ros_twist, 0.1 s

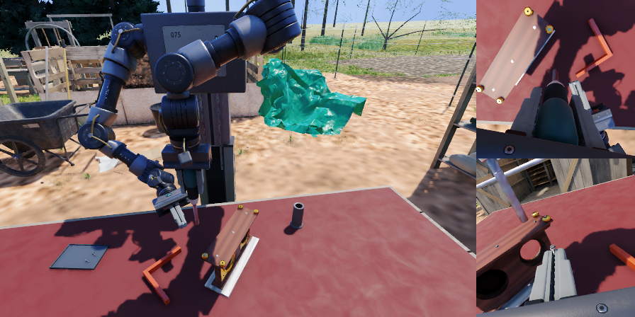R 505 -14 141, 80 56 -23, 54 -83 -13, 2. L 542 45 303, 0 0 -100, 2 -100 0, 34. Base. Camera 1036 199 665, -88 -5 -48, -5 100 -2

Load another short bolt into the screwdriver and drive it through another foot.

right_twist: {linear: {x: 0.077, y: 0.117, z: 0.018}, angular: {x: -0.15, y: -0.27, z: 0.05}}
right_gripper: {position: 0.000}
left_twist: {linear: {x: 0.000, y: 0.000, z: 0.000}, angular: {x: 0.00, y: 0.00, z: 0.00}}
left_gripper: {position: 0.025}
cmd_vel: {linear: {x: 0.000, y: 0.000}, angular: {z: 0.00}}
